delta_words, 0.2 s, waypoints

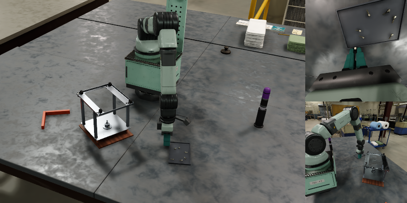R 106 1005 1271, 3 100 0, -8 0 -100, 9. Camera 1026, 2 53 85, 100 -4 0

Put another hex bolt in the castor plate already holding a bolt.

R right 2 up 4 tipaway 1 tipleft 12 open 1
